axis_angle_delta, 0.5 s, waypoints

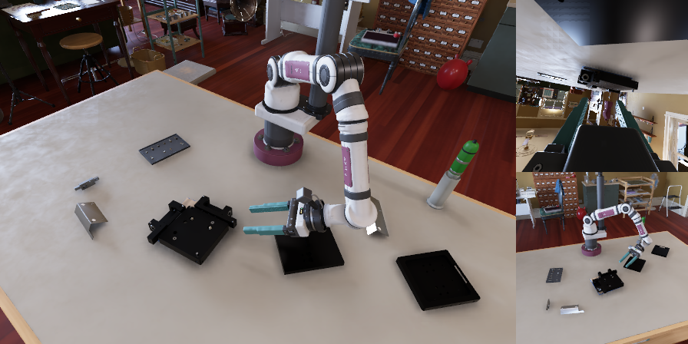R 348 155 87, 37 -85 -37, 90 42 -7, 50. Camera 693 424 652, -59 -43 -68, -60 80 1

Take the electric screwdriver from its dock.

position: -12.0 15.8 3.5; rotation: 0.73 0.59 0.34 33.6
